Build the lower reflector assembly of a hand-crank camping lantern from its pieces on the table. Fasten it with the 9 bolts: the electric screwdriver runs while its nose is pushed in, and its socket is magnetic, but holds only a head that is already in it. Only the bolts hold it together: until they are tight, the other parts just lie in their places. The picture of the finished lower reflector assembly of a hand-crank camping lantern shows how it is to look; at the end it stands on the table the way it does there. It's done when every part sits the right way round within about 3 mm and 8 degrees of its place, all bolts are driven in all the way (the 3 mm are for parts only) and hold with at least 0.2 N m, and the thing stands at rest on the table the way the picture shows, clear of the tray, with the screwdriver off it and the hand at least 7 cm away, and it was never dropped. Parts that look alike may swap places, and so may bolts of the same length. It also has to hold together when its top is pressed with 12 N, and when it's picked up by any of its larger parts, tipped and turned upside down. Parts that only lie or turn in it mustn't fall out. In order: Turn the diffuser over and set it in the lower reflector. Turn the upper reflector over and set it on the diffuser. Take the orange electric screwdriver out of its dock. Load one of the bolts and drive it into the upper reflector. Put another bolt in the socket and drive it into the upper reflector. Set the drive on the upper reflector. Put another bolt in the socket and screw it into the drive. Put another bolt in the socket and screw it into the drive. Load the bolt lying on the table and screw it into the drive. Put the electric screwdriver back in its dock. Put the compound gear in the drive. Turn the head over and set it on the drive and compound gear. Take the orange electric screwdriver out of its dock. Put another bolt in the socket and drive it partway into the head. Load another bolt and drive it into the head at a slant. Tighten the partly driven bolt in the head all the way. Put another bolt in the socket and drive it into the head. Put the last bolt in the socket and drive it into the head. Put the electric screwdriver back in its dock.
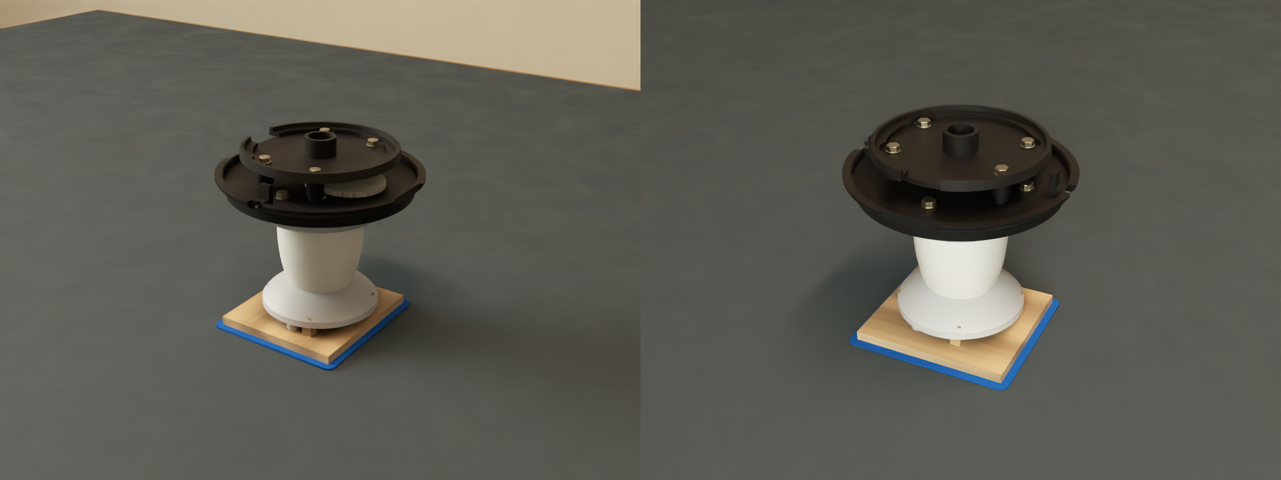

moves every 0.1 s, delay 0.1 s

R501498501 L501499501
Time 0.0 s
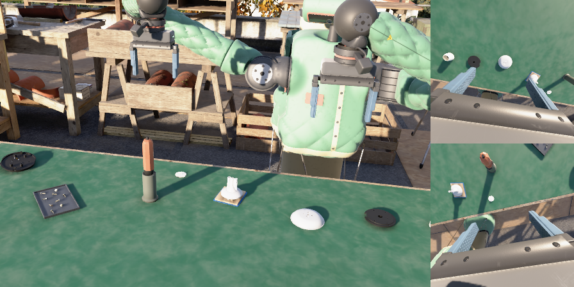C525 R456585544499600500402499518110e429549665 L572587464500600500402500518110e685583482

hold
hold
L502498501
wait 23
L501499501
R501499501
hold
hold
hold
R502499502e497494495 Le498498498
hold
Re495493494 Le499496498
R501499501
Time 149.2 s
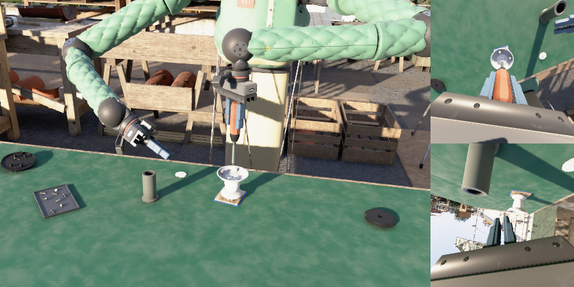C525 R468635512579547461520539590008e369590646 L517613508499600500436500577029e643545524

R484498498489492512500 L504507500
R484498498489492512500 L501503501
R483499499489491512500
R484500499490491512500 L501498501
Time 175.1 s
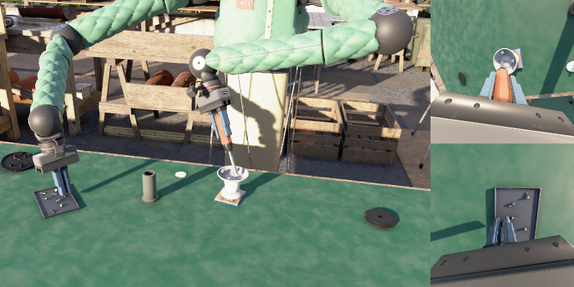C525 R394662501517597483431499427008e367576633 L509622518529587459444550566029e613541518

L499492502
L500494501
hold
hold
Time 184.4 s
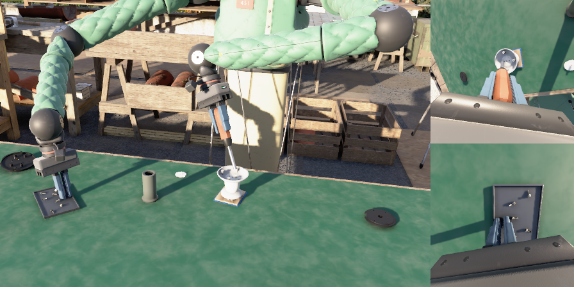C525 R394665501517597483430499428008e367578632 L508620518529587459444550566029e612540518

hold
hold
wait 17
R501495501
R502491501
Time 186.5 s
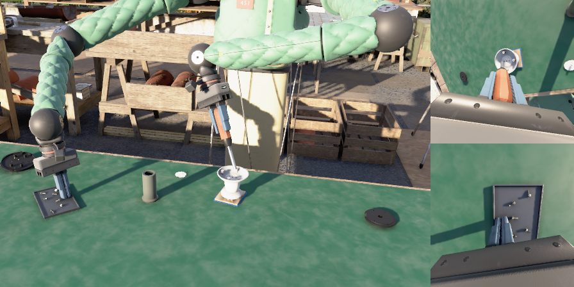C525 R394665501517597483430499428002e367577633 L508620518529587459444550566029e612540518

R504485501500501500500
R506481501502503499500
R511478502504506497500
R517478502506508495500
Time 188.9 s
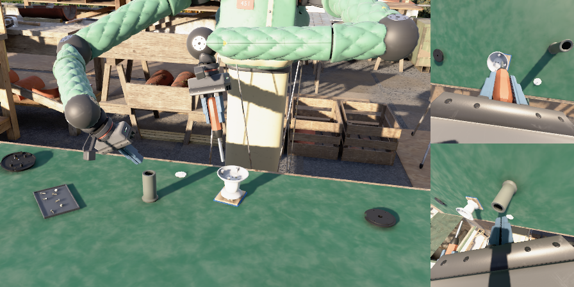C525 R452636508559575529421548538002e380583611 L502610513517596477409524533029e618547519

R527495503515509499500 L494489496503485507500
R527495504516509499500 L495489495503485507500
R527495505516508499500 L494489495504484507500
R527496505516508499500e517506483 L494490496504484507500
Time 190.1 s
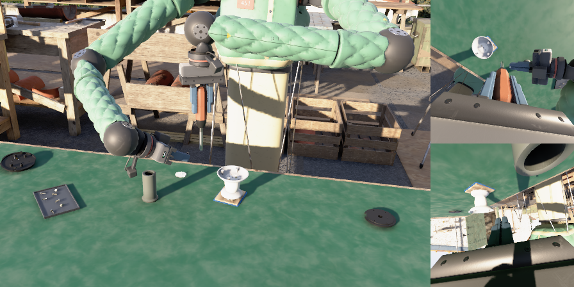C525 R484634511573545551441503581002e395592598 L491601508501600498403500474029e616555521

R506499502503502500500 L498498502
L500498502
hold
hold
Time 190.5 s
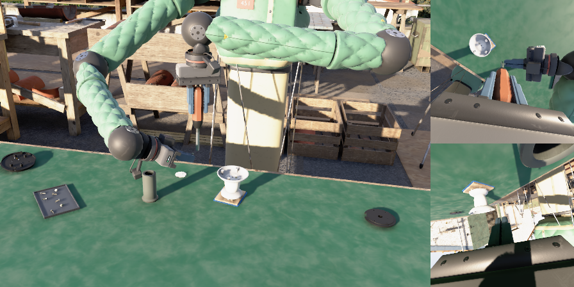C525 R486635511574543552443500582002e396593598 L490602508500600498404500473029e615555521

hold
hold
L501498501
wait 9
L501498501
L500498501
L499499502
L498499502
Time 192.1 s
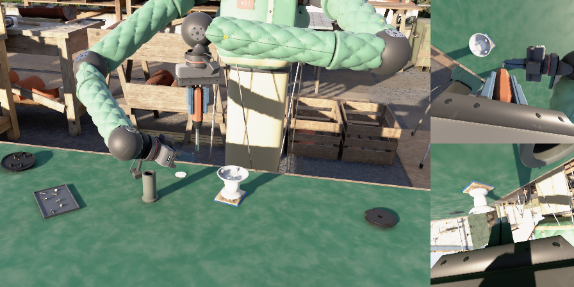C525 R486635511574543552443500582002e396593598 L490602508500600499404500473029e615555521

L497499502
L497500502
L497500502
L497500502
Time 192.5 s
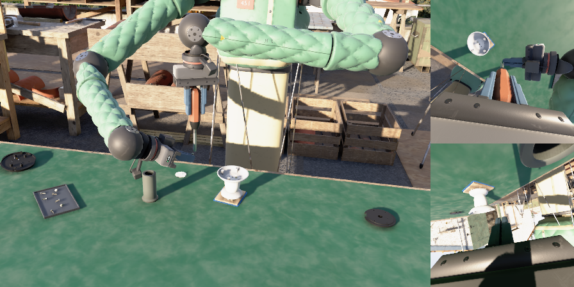C525 R486635511574543552443500582002e396593598 L488603509500600499404500473029e613556521

L498500502
R501498501 L499500502
L500501502
L501502501
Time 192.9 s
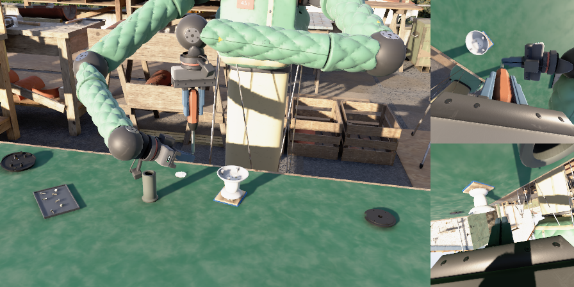C525 R486634511574543552443500582002e396593598 L487604509500600499404500473029e612557521

L501502501
L501501501
L501497501
R501497501
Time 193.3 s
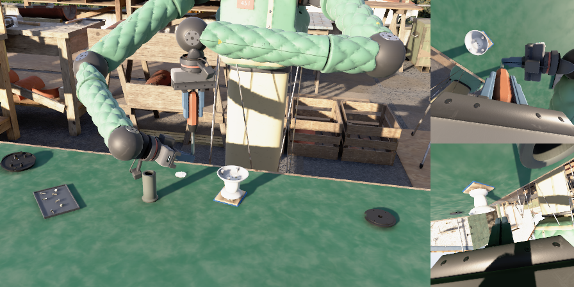C525 R486635511574543551443500582002e396593598 L487605509500600499404500473029e612557521

hold
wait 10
L502498501
L503499502
hold
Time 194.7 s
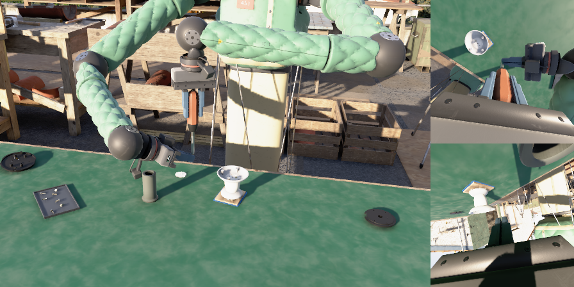C525 R486635511574543551443500582002e396593598 L487605509500600498404499473029e613557521

L501499503500500499500
L500498502
L499498501
L501499500
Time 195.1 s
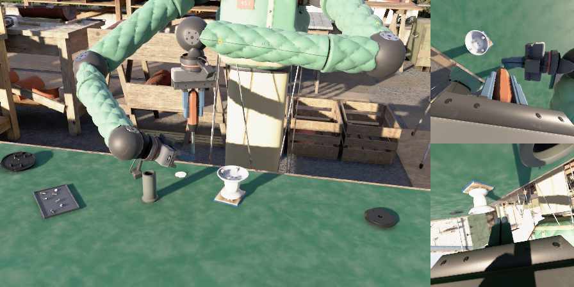C525 R486635511574543552443500582002e396593598 L487605509501600498404500473029e612557521

L502499499
L503498500
L503498502
hold
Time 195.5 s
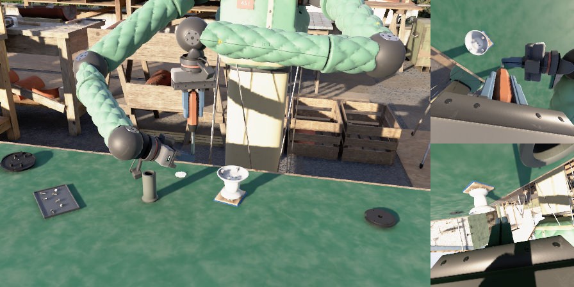C525 R486635511574543551443500582002e396593598 L487605509500600499404500473029e612557521

L501499502
L500499501500506499500
L499499500500514499500
L500499500500518500500
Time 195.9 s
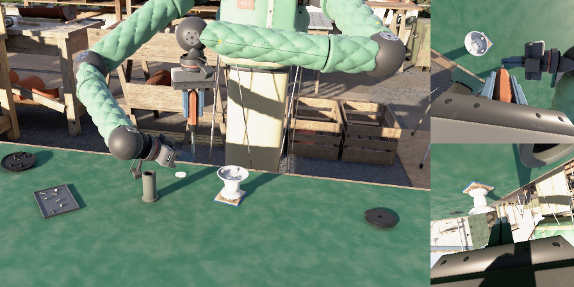C525 R486635511574544551443500582002e396593598 L486605509501600499401500483029e612557521

R501497501 L502499500500518500500
L502499501500519500500
L502499501499519500500
L501499502499519500500e497496499
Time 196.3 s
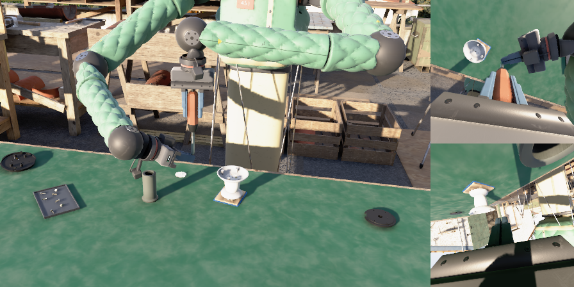C525 R486635511574544551443500582002e395593599 L486605509500600499401500512029e612556520

L501499502500519500500
L501499501500519500500
L501500500500519500500
L501500500500519500500
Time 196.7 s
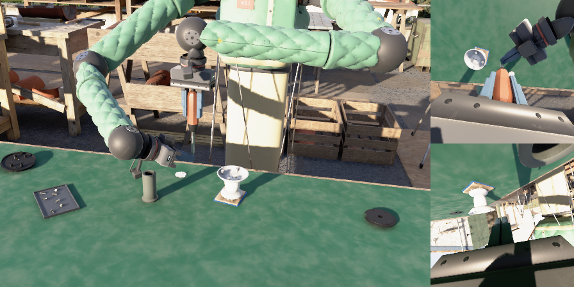C525 R486635511574544551443500582002e396593599 L486605509499600499408500540029e612554520

L501499501499519500500
L501499501499519500500
L501498501500519500500e496496499
L501498502500518500500
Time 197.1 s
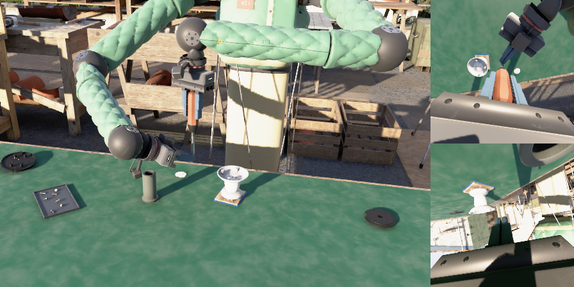C525 R486634511574543551443500582002e395592599 L485605509499600499424500565029e613552520

L501498502499518500500
L501499501500513500500
hold
hold
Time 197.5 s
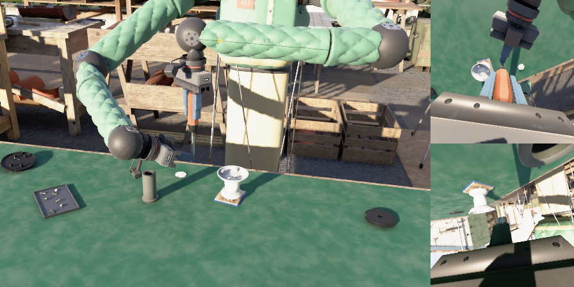C525 R486634511574543551443500582000e396592598 L485605510499600500437500578029e612551520

L501498501499500500500
hold
hold
hold
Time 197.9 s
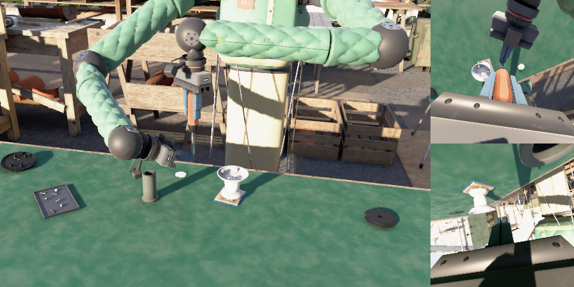C525 R486634511574543551443500582002e396592598 L485605510499600499437500578029e612551520

L502498501
L502497502
hold
L501497501
hold
